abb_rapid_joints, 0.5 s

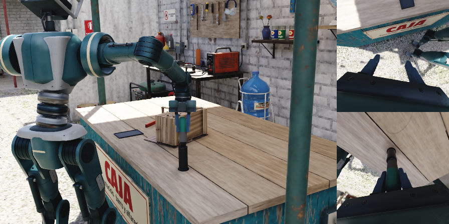R joints 79 124 -107 121 -102 73 -16, 126 -534 179, -17 -4 -98, 25 -97 0, 32. L joints 101 83 -106 116 -78 69 -41, 392 325 277, 12 -32 -94, -94 -34 0, 70. Torso joints 478. Base. Camera -1197 -972 599, 91 34 -24, 35 -94 -3
T_ROB_R: MoveAbsJ [78.7,124.1,-107.3,121.2,-101.7,73.4,-15.6], vmax, fine, tool0;
T_ROB_R: g_MoveTo 32.0;
T_ROB_L: MoveAbsJ [101.4,83.4,-106.2,115.8,-78.0,69.4,-41.1], vmax, fine, tool0;
T_ROB_L: g_MoveTo 70.0;
Set_torso [478.4];
Set_base [0.0,0.0,0.0];

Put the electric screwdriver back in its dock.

T_ROB_R: MoveAbsJ [75.8,123.0,-106.8,120.6,-101.2,70.9,-15.1], vmax, fine, tool0;
T_ROB_R: g_MoveTo 0.0;
T_ROB_L: MoveAbsJ [101.7,83.4,-105.4,115.9,-77.6,70.5,-40.6], vmax, fine, tool0;
Set_torso [471.2];
Set_base [0.2,0.1,0.0];
